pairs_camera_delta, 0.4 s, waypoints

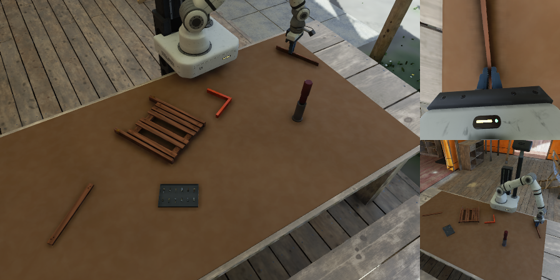R 437 -482 1740, 0 62 78, -60 63 -50, 7. Base. Camera 1849, 1 -62 -78

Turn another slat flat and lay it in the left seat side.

position x=+9 y=-4 z=-39 rotation rx=+4.3 ry=-0.9 rz=-5.8 grip=-7 | base forward=+0 left=+0 turn_left=+0.0
